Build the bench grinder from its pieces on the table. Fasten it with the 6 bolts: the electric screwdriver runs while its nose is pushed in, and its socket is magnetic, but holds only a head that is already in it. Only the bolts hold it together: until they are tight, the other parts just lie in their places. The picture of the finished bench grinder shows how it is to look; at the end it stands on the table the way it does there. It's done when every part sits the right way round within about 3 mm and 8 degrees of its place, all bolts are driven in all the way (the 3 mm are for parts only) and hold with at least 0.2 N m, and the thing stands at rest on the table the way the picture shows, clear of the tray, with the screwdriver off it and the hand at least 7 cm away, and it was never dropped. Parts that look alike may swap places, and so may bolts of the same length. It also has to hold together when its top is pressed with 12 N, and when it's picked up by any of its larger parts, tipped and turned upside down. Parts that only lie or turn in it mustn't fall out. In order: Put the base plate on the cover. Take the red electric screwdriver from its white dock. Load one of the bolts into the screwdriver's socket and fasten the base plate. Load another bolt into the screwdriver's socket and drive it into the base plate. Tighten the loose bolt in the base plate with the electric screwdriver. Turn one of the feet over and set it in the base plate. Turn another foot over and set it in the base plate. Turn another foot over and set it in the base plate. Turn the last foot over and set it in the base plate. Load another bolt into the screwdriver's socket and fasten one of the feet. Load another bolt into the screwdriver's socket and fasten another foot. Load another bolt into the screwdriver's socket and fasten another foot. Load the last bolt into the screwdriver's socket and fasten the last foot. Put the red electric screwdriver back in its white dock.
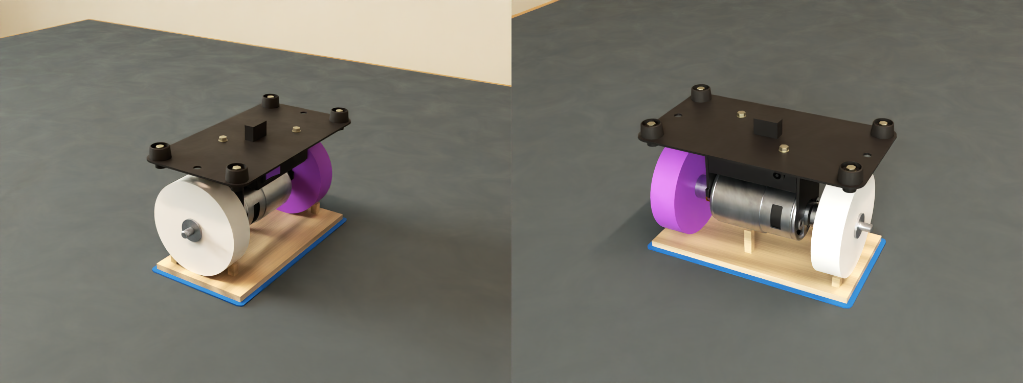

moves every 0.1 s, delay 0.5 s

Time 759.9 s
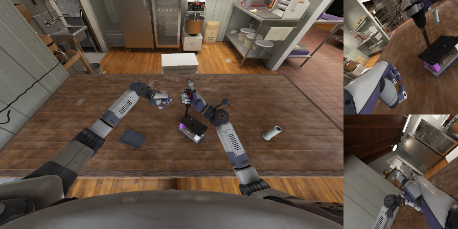C552 R512590352402483498500485599000t568594580i521538571m505532558r488530555l473536567e582629255 L486635373514599500418512444003t518466607i518440608m506457574r490460566l479461559e413604295 E500552

R557492498500512500500 L462479467497491500500
R558493497500512500500 L462481466496491500500
R557494497501512500500 L462483466496491500500
R557496498501512500500e508496482 L462486466496490501500
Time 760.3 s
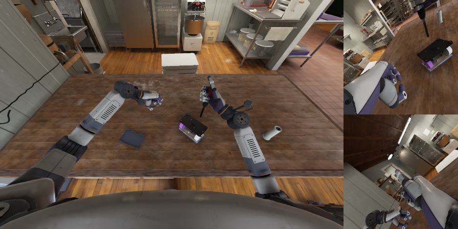C552 R530586352402483511514484598000t568594580i522538571m505532558r488530555l473536567e590627248 L475626363514599500424510436003t518466607i518440608m506457574r490460566l479461559e402604289 E500552

R556498499500512500500 L462489466497490501500
R557499498500512500500 L460492465497490500500
R557500497500511500500 L459494464497490500500
R557501498501511500500 L458497463496490500500
